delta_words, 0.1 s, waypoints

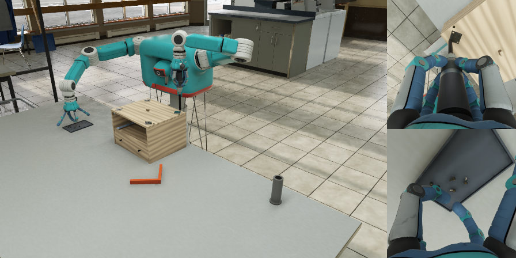R -696 783 1763, 1 100 0, 72 0 -69, 8, tips 0 -11 111, 96 0 108, 0 11 111, -92 0 112. L -68 487 1535, -2 100 0, -57 -2 -82, 22, tips 0 16 122, 17 0 122, 0 -20 122, -19 0 122. Base. Camera 1588, 0 43 90, 100 0 0

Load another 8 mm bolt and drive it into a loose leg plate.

R away 1 cw 1 open 1t500500500i500500500m500500500r496500496 L down 2 close 14t499475483i466507474m496530480r537507470 B499500499
